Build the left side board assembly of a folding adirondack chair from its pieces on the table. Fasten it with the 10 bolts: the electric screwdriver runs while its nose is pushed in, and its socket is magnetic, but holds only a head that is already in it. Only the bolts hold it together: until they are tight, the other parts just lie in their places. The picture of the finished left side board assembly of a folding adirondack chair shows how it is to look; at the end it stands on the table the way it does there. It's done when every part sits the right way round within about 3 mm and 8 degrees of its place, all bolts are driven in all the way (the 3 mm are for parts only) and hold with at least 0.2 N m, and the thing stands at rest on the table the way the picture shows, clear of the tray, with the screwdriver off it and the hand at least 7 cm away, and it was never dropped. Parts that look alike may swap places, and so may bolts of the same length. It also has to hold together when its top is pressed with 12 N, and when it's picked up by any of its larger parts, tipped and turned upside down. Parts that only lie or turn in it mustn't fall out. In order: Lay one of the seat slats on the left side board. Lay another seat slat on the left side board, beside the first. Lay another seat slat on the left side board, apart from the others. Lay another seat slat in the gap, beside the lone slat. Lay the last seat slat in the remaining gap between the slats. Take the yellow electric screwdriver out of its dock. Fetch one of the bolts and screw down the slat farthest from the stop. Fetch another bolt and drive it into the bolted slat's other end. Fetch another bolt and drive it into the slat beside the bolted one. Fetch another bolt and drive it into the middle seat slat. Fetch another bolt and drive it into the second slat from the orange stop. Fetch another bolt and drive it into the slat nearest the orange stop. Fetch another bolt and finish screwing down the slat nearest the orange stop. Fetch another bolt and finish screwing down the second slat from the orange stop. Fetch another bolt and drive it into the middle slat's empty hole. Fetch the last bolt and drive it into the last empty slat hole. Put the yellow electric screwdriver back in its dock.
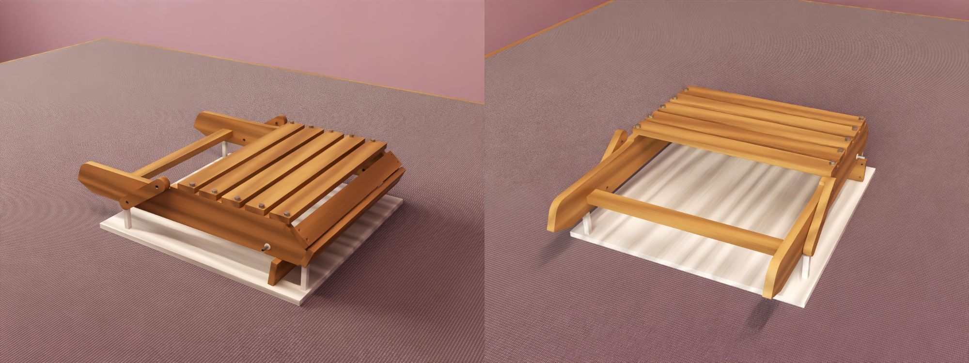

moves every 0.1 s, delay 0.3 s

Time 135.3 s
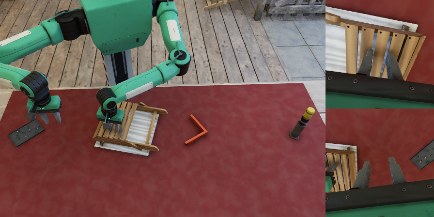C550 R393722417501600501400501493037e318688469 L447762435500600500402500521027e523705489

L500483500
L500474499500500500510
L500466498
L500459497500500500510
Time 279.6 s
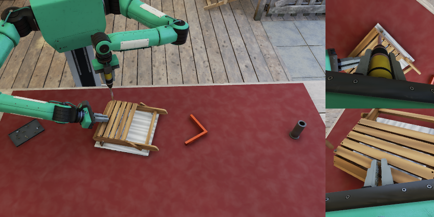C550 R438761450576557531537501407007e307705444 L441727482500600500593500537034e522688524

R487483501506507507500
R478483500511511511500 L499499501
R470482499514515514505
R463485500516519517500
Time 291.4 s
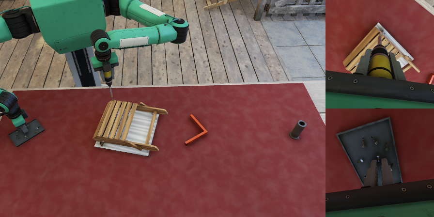C550 R333781448500600501440499580009e254686475 L441725481500600500593500537034e522687524

hold
hold
hold
hold
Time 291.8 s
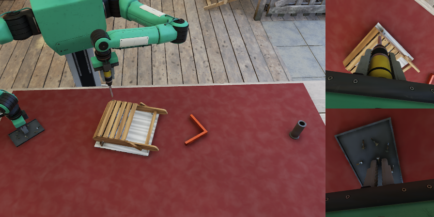C550 R333782447500600501440499580009e254688476 L441725481500600500593500537034e522687524

hold
R500501501500500500503
R500501501500500500503
R500501501500500500503
R500501501500500500503
R499501501500500500503
R499501501500500500503
R500501501500500500496
hold
R500501501
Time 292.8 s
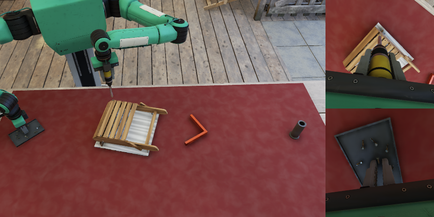C550 R333782448500600501440500580012e253688476 L441725481500600500593500537034e522687524

R499501500
R497501499
R496501499e499505501
R497502499
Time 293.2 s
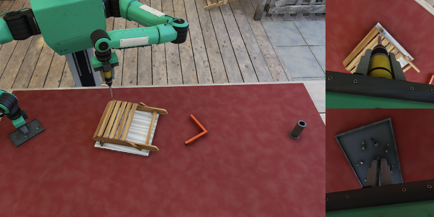C550 R333782447501600501440500580005e253688476 L441725481500600500593500537034e522687524

hold
R499502500500501501495
hold
R500502501500500500500
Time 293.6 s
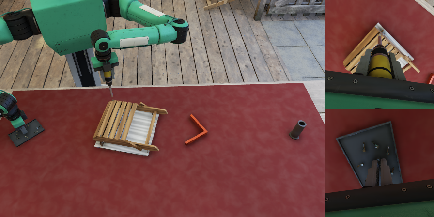C550 R332782447501600501440500580005e252689477 L441725481500600500593500537034e522688524

hold
hold
hold
hold
hold
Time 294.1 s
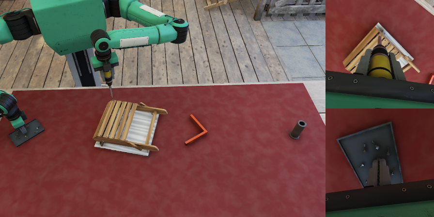C550 R332782446500600500441500580002e252689477 L441725481500600500593500537034e522687524

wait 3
R500499502
R500495502
R502489502500498499500
R506484502501494497500
R512483502501489495500
R518484503501483492500
R523487504501477488500
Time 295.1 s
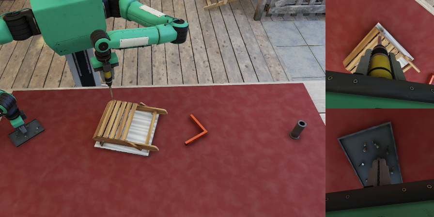C550 R332780447501600501440500580002e252689478 L441725481500600500593500537034e522688524

R527490504501473485500
R529492505500471484500
R531493504498471483500
R531493504497471482500
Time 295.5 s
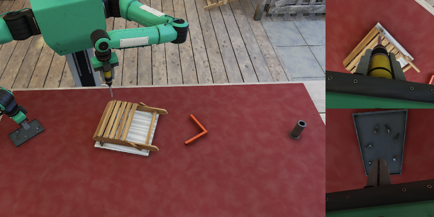C550 R340774447513599504422507562002e251688479 L441725481500600500593500537034e522687524

R530493504495471481500
R529492504493472481500
R529492505492473480500e507501491
R529492505491474479500
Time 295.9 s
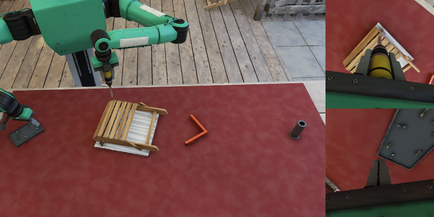C550 R353771449534593513407530523002e253689476 L441725481500600500593500537034e522687524

R530491504489476479500
R530491504487477479500
R529491504486477478500
R528491505485478477500
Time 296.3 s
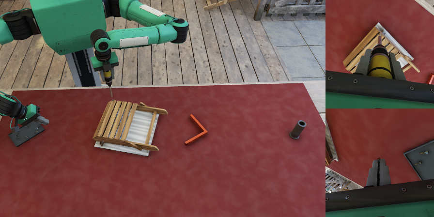C550 R366768450554582521421557480002e256690473 L441725481500600500593500537034e522687524

R528490504484480477500
R529491504483482477500 L500495502
R529491504482483476500 L500490501e500490500
R529491504481484476500 L497484498e497479498
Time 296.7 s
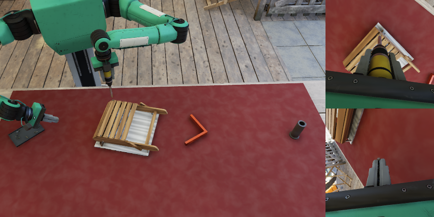C550 R378764452570566528456570445002e259695469 L441725481500600500593500537034e522687524

R529491504480486475500 L492479494
R528491504479488475500 L484480487e484484485
R528491503478490475500 L477482480
R527491503479492476500e516532497 L471487474
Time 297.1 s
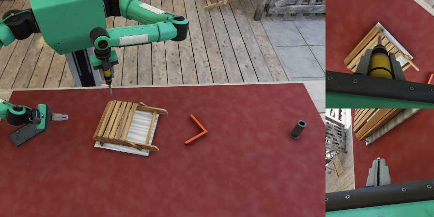C550 R391760453582546533498560420002e264703466 L441721481500600500593500537034e521682524

R526491504481493477500 L467491470
R524492505484495481500 L466494470
R521494506488497486500 L468496472
R517495506492498491500 L474500477
